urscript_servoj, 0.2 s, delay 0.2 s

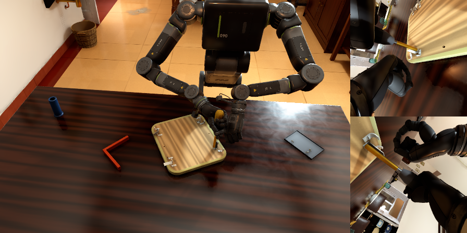R joints 39 35 -59 102 -4 -21 -37, 576 -58 173, 99 0 -10, -2 99 -11, 0, tips 14 58 117, 22 48 123, 5 40 118, -10 39 73, -22 37 70. L joints 62 21 -89 98 20 -74 49, 487 28 45, 17 30 -94, -87 50 0, 0, tips 18 -40 106, 19 -51 108, 6 -43 68, -10 -42 61, -21 -40 55. Torso joints 308. Base. Camera 1302 -142 943, -73 -8 -68, -11 99 -1
servoj([0.6884, 0.6142, -1.0298, 1.7859, -0.0679, -0.3607, -0.6418]) # right
rq_move(255) # right
set_thumb([0.014, 0.058, 0.117]) # right
set_index([0.022, 0.048, 0.123]) # right
set_middle([0.005, 0.040, 0.118]) # right
set_ring([-0.010, 0.039, 0.073]) # right
set_little([-0.022, 0.037, 0.070]) # right
servoj([1.0821, 0.3738, -1.5559, 1.7129, 0.3489, -1.2962, 0.8602]) # left
rq_move(255) # left
set_thumb([0.018, -0.040, 0.106]) # left
set_index([0.019, -0.051, 0.108]) # left
set_middle([0.006, -0.043, 0.068]) # left
set_ring([-0.010, -0.042, 0.061]) # left
set_little([-0.021, -0.040, 0.055]) # left
set_torso([0.308])
set_base([0.000, 0.000, 0.0000])

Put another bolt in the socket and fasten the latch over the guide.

servoj([0.6578, 0.6044, -1.0097, 1.7773, -0.1021, -0.3445, -0.6432]) # right
set_thumb([0.021, 0.066, 0.113]) # right
set_index([0.020, 0.038, 0.119]) # right
set_middle([0.005, 0.042, 0.119]) # right
set_ring([-0.010, 0.041, 0.066]) # right
set_little([-0.020, 0.039, 0.060]) # right
servoj([1.0826, 0.3735, -1.5556, 1.7121, 0.3498, -1.2959, 0.8595]) # left
set_thumb([0.018, -0.042, 0.105]) # left
set_index([0.020, -0.049, 0.107]) # left
set_ring([-0.010, -0.042, 0.060]) # left
set_base([0.000, 0.000, 0.0001])
